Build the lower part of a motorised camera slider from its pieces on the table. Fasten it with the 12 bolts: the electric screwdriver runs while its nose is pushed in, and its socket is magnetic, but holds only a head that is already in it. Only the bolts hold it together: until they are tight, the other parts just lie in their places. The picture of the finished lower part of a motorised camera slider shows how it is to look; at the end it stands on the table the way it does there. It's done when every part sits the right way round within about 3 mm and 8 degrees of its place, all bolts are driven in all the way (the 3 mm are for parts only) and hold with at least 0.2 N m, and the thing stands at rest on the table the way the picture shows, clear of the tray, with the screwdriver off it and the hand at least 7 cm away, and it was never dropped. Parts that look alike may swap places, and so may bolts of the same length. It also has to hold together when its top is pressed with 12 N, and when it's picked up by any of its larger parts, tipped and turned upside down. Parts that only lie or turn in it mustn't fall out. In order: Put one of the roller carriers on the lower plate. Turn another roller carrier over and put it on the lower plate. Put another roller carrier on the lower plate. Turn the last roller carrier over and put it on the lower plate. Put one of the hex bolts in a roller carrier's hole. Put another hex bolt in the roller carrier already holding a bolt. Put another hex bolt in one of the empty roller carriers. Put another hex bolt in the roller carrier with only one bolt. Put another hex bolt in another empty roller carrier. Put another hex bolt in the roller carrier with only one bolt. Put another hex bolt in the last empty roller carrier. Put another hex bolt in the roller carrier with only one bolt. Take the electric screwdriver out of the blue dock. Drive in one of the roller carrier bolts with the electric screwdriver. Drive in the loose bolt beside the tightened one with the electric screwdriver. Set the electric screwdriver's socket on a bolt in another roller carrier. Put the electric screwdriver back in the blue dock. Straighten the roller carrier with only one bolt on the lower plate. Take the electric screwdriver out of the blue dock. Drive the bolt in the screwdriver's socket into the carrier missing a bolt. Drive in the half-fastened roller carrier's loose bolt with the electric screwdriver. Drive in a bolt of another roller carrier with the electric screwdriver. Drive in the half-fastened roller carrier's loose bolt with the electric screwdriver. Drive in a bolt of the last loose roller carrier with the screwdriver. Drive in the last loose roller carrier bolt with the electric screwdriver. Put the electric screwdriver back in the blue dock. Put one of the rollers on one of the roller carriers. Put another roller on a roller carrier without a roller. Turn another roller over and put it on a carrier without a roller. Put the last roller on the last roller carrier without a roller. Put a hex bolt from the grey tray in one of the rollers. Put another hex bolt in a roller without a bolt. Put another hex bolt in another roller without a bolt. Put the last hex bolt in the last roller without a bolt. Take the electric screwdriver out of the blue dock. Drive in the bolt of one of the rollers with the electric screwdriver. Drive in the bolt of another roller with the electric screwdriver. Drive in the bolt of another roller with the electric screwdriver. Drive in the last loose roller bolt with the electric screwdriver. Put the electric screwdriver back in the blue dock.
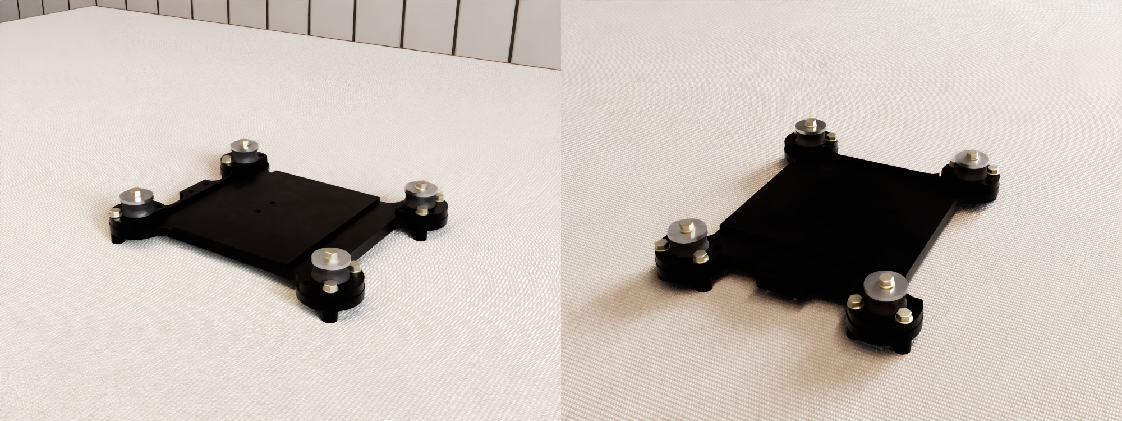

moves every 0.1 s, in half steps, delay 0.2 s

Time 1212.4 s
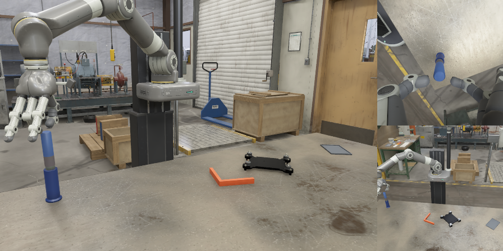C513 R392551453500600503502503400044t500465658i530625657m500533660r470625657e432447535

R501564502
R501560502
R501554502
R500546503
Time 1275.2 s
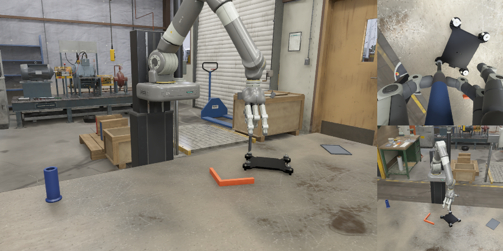C513 R569568547501600500507500400023t500474657i530594676m500520660r470594676e515421576

hold
hold
hold
hold
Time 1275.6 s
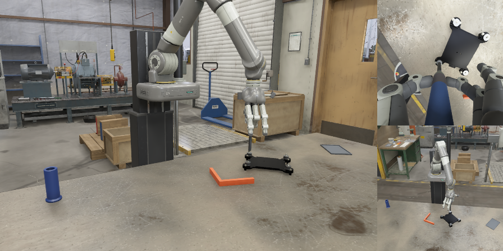C513 R569568547501600500507500400023t500474657i530594676m500520660r470594676e515421576

hold
hold
hold
hold
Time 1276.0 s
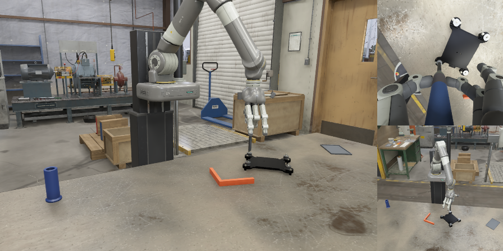C513 R569568547501600500507499400023t500474657i530594676m500520660r470594676e515421576

hold
hold
hold
hold
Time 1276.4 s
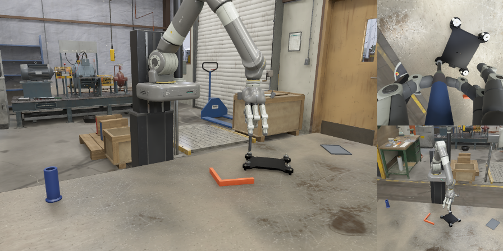C513 R569568547501600500507500400023t500474657i530594676m500520660r470594676e515421576

hold
hold
hold
hold
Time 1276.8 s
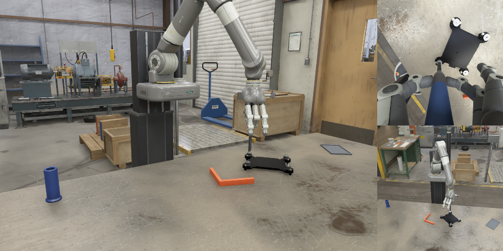C513 R569568547501600500507499400023t500474657i530594676m500520660r470594676e515421576

hold
R500502500
R500504500
R500506500
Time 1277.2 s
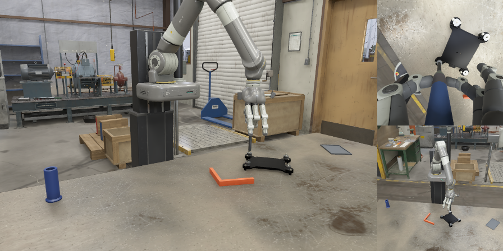C513 R569568547501600500507499400022t500474657i530594676m500520660r470594676e515421576

R500506500
R500506500
hold
hold
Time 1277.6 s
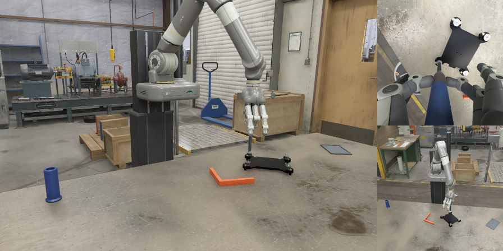C513 R569569547501600500507499400022t500474657i530594676m500520660r470594676e515421575

R500506500
hold
hold
R496506501
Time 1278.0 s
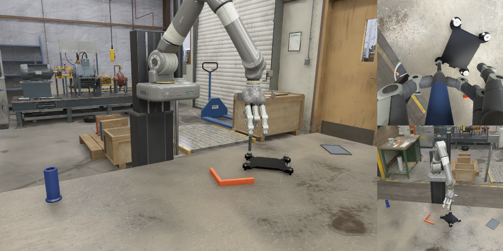C513 R569569548501600500507500400022t500474657i530594676m500520660r470594676e515421575

hold
hold
R497508503
hold
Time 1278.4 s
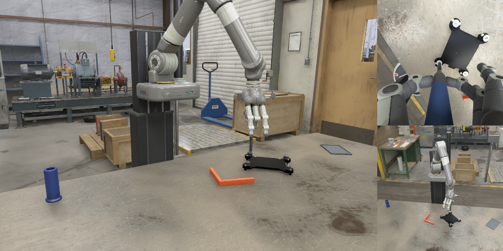C513 R570569547502600499507499400022t500474657i530594676m500520660r470594676e515421575

hold
hold
hold
hold
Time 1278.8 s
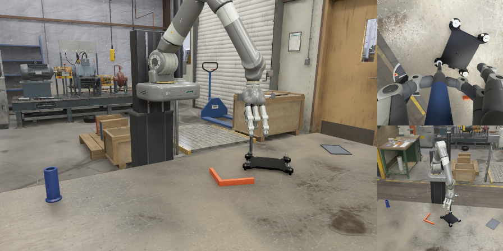C513 R570569547502600499507499400022t500474657i530594676m500520660r470594676e515421575

hold
hold
hold
Re517504514
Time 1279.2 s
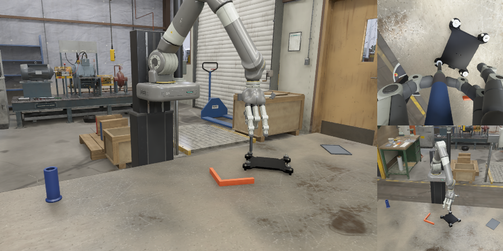C513 R570569547502600499507499400022t500474657i530594676m500520660r470594676e515421575

hold
R497506503
hold
hold
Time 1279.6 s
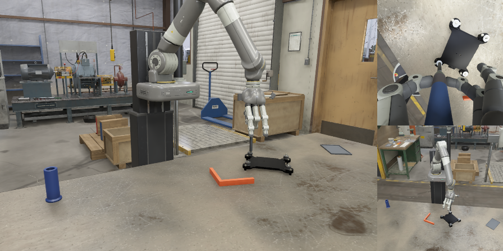C513 R570569547502600499507499400022t500474657i530594676m500520660r470594676e517421578

hold
hold
hold
hold
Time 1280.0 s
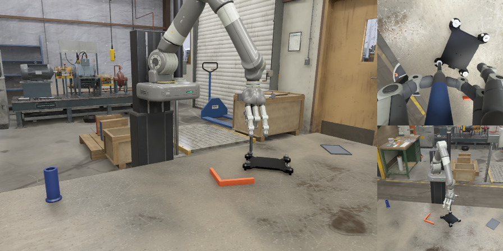C513 R570569547502600499507499400022t500474657i530594676m500520660r470594676e517421578

hold
hold
hold
hold
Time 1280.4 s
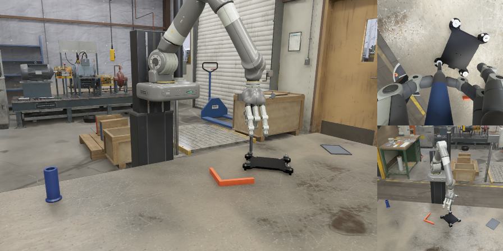C513 R570569547502600499507499400022t500474657i530594676m500520660r470594676e517421578

hold
hold
hold
hold
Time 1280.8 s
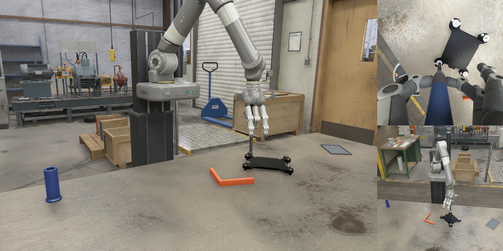C513 R570569547502600499507499400022t500474657i530594676m500520660r470594676e517421578

hold
hold
hold
hold
